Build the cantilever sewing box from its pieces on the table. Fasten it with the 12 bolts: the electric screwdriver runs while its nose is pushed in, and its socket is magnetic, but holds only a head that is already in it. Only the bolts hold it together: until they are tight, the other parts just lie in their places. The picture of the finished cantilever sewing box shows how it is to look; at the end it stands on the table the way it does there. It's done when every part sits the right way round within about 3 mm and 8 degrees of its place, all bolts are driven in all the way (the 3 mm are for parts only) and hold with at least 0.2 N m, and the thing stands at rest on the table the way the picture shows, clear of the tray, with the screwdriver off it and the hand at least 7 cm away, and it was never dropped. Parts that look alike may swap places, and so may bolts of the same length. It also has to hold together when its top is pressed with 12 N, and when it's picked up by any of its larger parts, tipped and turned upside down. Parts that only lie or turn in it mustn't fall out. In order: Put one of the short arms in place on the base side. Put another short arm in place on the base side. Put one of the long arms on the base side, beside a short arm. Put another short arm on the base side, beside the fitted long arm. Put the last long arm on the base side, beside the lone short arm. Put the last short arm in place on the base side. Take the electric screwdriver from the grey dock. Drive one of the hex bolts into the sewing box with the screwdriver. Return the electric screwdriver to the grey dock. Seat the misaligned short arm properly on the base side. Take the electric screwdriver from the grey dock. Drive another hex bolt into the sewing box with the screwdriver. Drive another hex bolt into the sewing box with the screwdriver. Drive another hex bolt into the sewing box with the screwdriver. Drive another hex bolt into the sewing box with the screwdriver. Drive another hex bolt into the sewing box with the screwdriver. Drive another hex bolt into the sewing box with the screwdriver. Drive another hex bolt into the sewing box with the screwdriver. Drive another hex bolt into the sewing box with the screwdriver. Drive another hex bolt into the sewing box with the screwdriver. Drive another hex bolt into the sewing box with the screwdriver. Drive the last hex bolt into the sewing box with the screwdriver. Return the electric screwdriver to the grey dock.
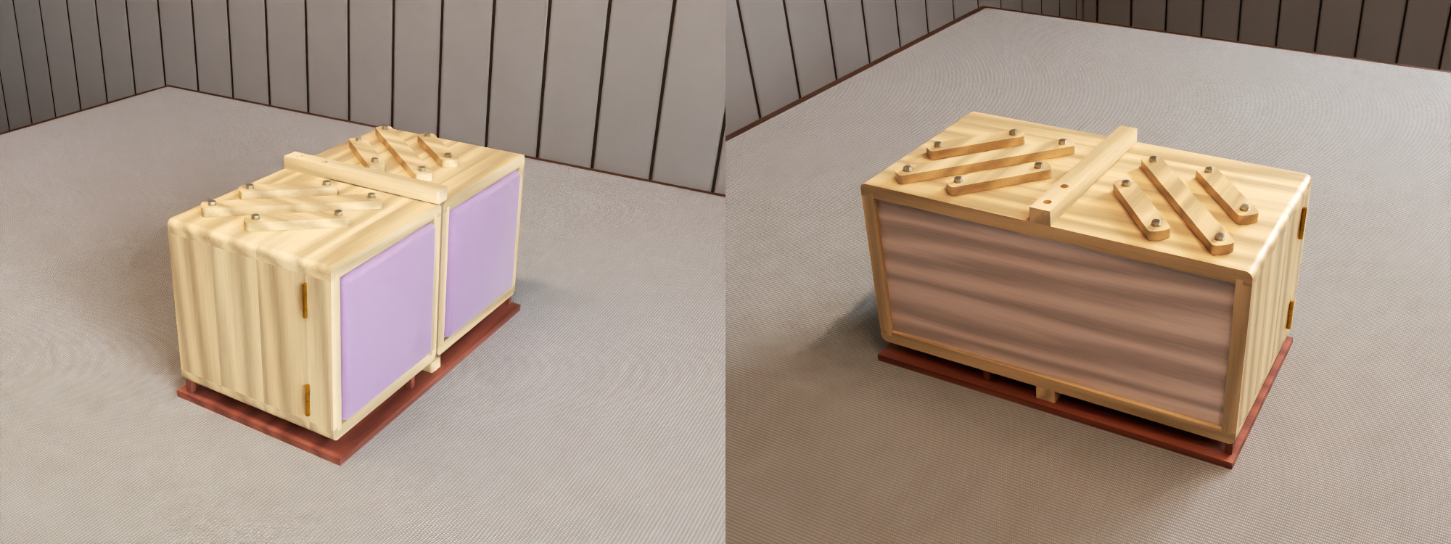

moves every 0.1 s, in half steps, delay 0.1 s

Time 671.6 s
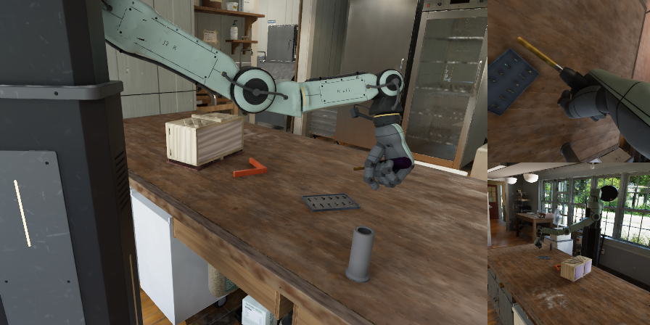C519 R585581441449577461583556502000t544575624i527548579m507548578r487543572e506519441

R498498511
hold
hold
hold
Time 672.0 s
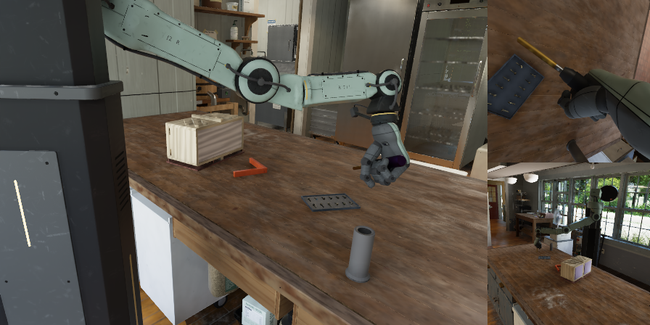C519 R584581445446575462582558497000t544575624i527548579m506548578r487544573e508516443

Rm500507492
hold
hold
Rm501507492
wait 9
Rm500507491
hold
hold
hold
hold
hold
hold
hold
hold
Rm499508492
hold
hold
hold
hold
hold
Rm500508492
hold
hold
Rm501507492
Ri502507490
hold
R498500499
R486508489499498497500
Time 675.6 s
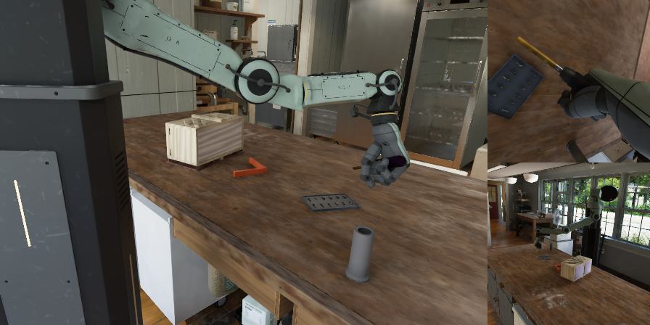C519 R584581445446575462582557498000t544575624i527548579m507548578r487544573e508516443

R472516478500496496500
R460522470500496496500
R455522467501496494500
R451526465499496494500i501508490
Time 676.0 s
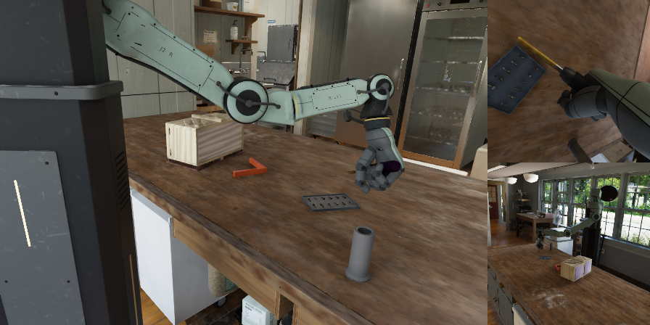C519 R579584440449577461583555499000t544575624i527548579m507548578r487544573e500529440

R444530461499494494500m500507492
R443534460499494494500
R455538470499496497500
R476538482499498497500r499509494
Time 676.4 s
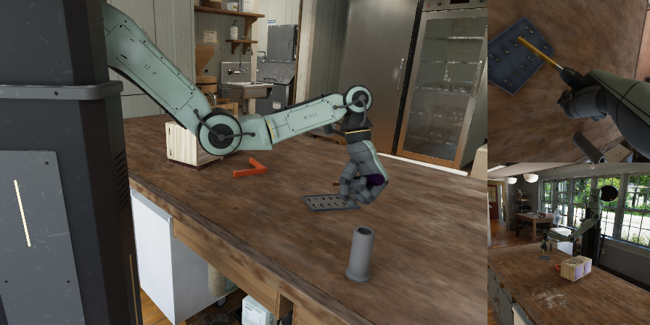C519 R567591432455579459586551503000t544575624i527548579m507548578r487544572e486547435

R492530495i501508491m499507492
R500520500
R503508502r499508493
hold
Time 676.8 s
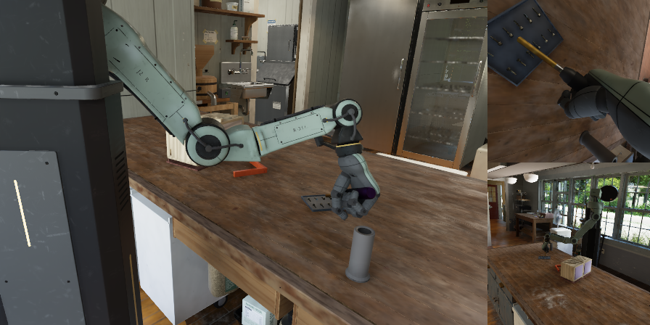C519 R564598429456579458587550503000t544575624i527549579m507548579r487544573e481551433

Rm500507491
hold
Rr499508492
hold
hold
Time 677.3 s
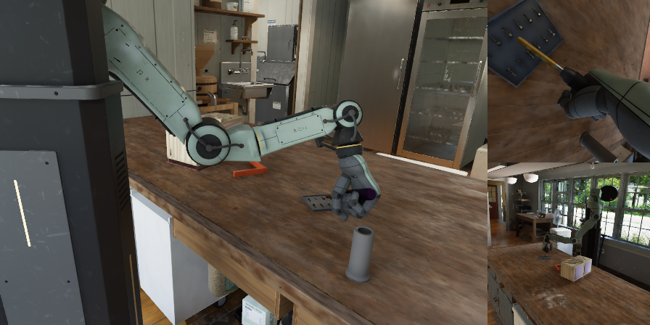C519 R564599430456579458587550503000t544575624i527549579m507548579r487544573e481550434

hold
hold
Ri501507490r500508493
Rm501507491
hold
hold
hold
hold
hold
Rm500507492
hold
hold
hold
hold
hold
Rr499508493
Ri500508491
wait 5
Ri501507490
Rm500508492
Ri502507490
hold
hold
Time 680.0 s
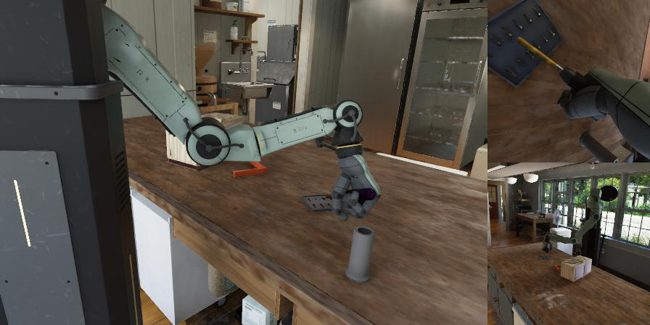C519 R564599430456579458587550503000t544575624i527548579m507548578r487544573e481550433

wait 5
R499498502
R496500502
R494504506500502500500
R492508509502504501500
R493510507i501508491m499507492
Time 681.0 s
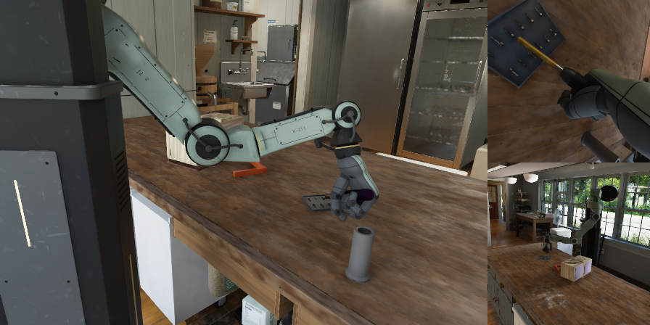C519 R563600430455579458586550502000t544575624i527548579m507548578r487544573e481551434

R494510506501502498500
R496508502
R497506501
hold
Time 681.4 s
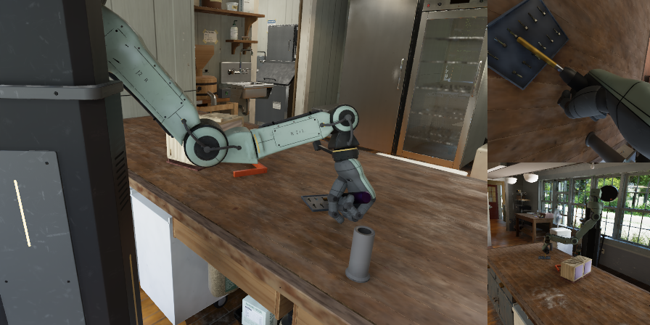C519 R562602431455579459587550501000t544575624i527548579m506548578r487544573e480551434

Rm500507491
hold
hold
hold
Rm501507492
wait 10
Rm500507492
hold
hold
hold
hold
hold
Rr500508492
hold
hold
Ri500508490m499508492
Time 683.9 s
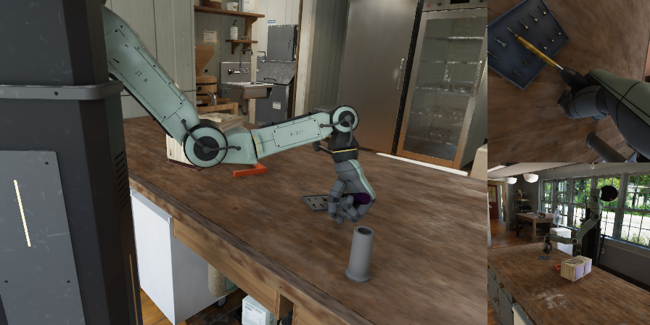C519 R562602431455579460587550501000t544575624i526548579m507548578r487544572e480552434

Rr499508493
hold
R500496500
R501492498498500499500
R500490500i501507490m500507492
R499492506498500499500i502507490
R496496510m501507492
